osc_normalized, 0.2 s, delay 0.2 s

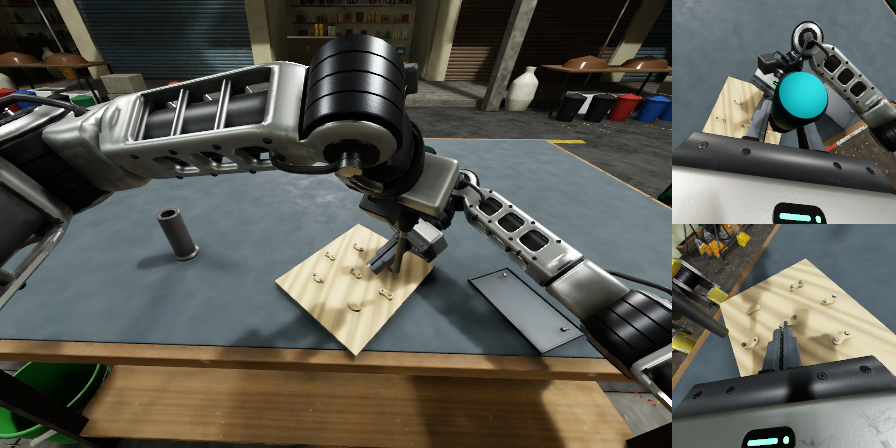R 464 -54 28, -40 72 -56, 87 49 0, 2. L 421 -84 192, 58 -41 -71, -57 -82 0, 35. Base. Camera 127 4 380, 79 4 -61, 5 -100 0

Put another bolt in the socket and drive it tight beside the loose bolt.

[-0.012, -0.096, 0.143, 0.252, 0.052, -0.262, 0.94, 0.086, -0.029, 0.200, 0.000, 0.000, 0.000, 1.00, 0.000, 0.000, 0.000]
